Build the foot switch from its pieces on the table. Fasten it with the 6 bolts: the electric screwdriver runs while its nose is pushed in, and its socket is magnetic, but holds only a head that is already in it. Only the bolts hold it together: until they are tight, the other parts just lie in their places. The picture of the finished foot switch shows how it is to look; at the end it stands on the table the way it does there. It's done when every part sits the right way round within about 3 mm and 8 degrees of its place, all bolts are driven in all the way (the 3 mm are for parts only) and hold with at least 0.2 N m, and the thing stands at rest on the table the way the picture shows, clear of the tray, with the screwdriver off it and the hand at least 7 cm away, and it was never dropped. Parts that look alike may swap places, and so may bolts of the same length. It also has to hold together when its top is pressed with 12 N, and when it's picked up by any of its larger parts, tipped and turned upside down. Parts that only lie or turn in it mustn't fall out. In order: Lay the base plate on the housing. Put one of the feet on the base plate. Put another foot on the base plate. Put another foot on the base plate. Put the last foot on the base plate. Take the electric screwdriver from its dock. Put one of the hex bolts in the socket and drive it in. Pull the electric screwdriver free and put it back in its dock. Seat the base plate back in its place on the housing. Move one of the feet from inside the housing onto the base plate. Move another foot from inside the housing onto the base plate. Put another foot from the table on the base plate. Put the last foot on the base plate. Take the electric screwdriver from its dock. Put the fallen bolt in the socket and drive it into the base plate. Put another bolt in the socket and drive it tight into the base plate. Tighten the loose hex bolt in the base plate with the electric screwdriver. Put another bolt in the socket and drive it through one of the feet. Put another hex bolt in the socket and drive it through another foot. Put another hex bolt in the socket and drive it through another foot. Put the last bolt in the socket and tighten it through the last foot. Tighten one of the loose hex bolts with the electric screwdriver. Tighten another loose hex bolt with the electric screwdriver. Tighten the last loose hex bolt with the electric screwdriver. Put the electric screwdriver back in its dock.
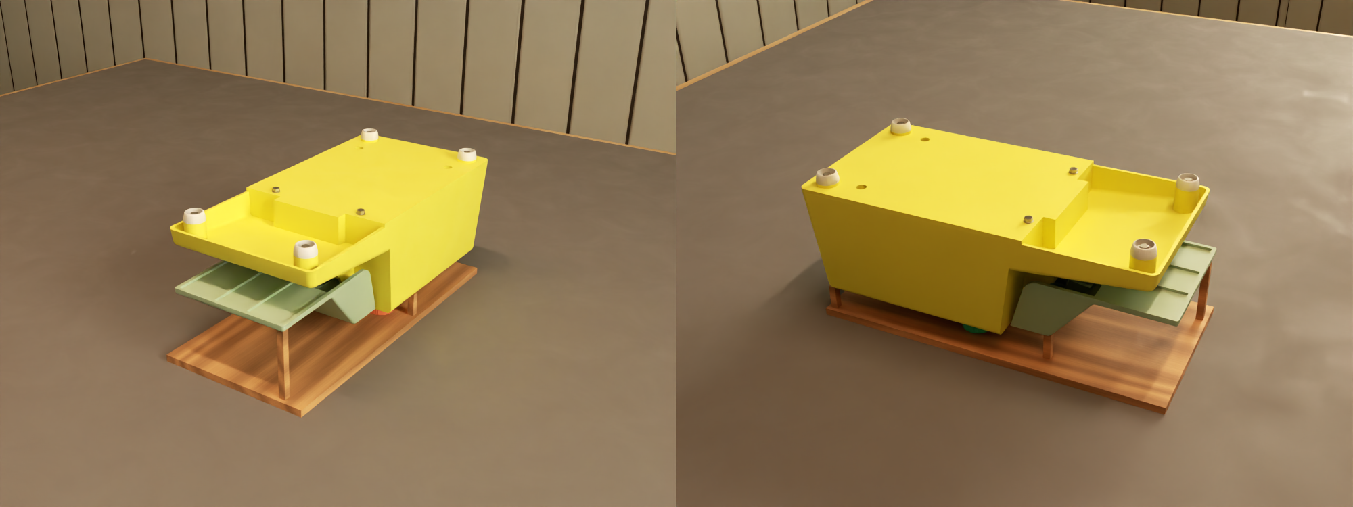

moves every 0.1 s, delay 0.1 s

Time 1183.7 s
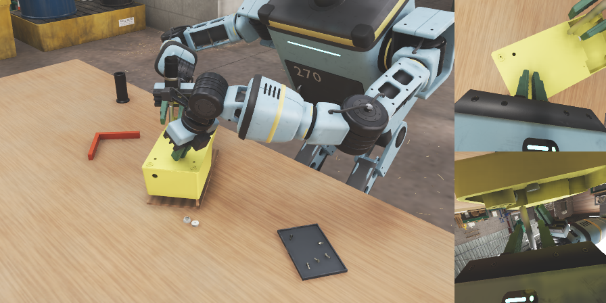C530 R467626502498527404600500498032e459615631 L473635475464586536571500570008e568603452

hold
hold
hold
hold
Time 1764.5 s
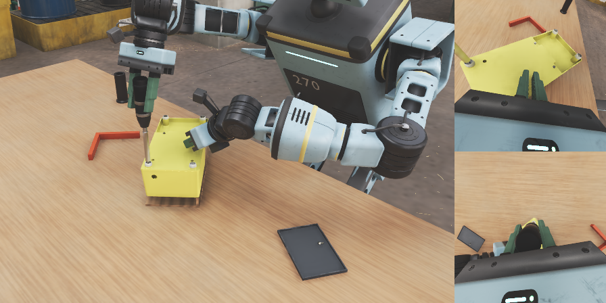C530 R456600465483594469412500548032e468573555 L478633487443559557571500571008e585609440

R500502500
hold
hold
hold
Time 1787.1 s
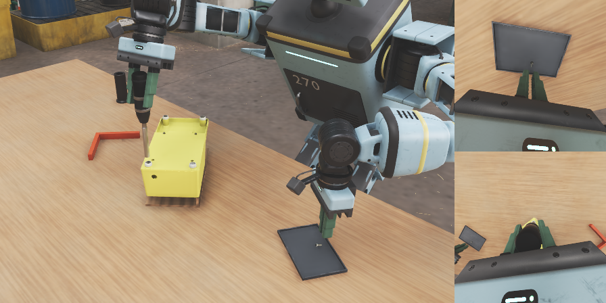C530 R455598465483594469412500548032e469572554 L553655430500600500484500599008e630596431

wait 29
L500501500
L500504500
L499508501
L498513501500499500500
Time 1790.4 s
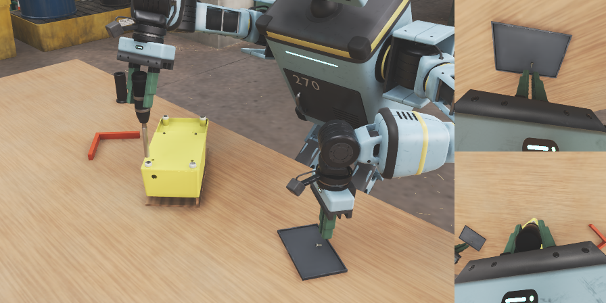C530 R455598465483594469412500548032e469572554 L553656429500600500484500599008e630597431

L498515500
L500514500
L500510500
L500506500
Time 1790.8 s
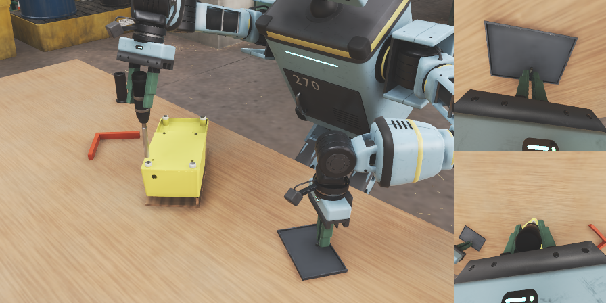C530 R455598465483594469412500548032e469572554 L553662430501600500483500599008e629599431

hold
hold
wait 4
L500501500500500500497
hold
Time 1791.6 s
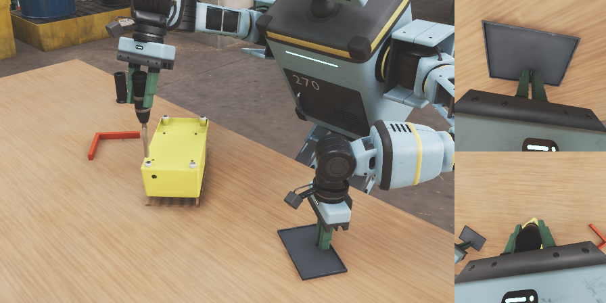C530 R455598465483594469412500548032e469572554 L553663430500600500483500599008e629600431

hold
hold
hold
L500501500500500500496
hold
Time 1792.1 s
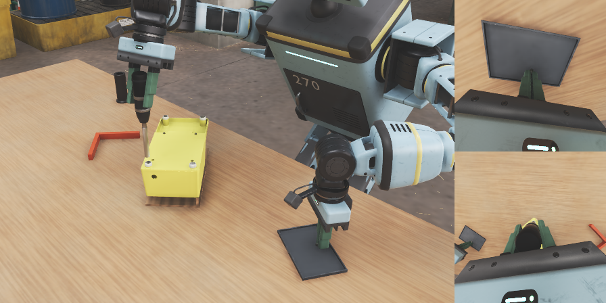C530 R455598465483594469412500548032e469572554 L552663430500600500483500599002e629600431

hold
L500501500500500500509
hold
hold
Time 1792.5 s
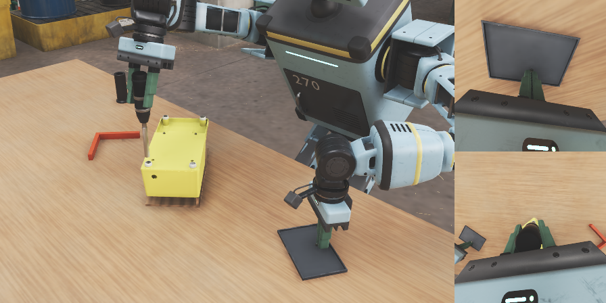C530 R455598465483594469412500548032e469572554 L552663430500600500484500599002e629600431

hold
L500501500500500500509
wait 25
R503498501499500499500 L500499501
R507496502498500498500 L500497501
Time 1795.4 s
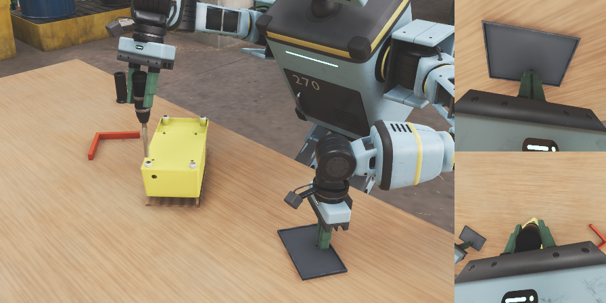C530 R455598465483594469412500548032e469572554 L552663429500600500483500599003e629600431

R514494504495501496500 L499491501501503501500
R523492506492502493500 L498484503503507503500
R532491508489502490500 L496477505505512506500
R541491510486503487500 L492472508506517509500
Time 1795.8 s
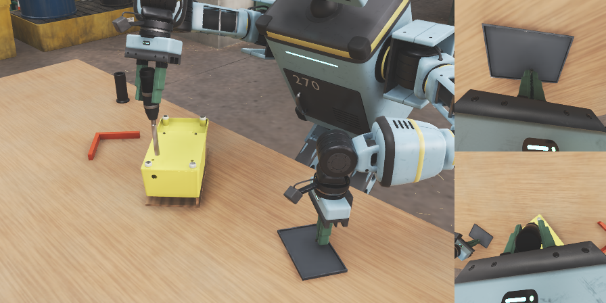C530 R461595466488592463413509549032e465573559 L552660430498600502488498599003e630599431

R546494511485503485500 L489471511507521512500
R548498511485503483500 L486472514508524514500e506494501
R549504510485502483500 L483475516507525515500
R549511508486502483500 L479477518506525517500
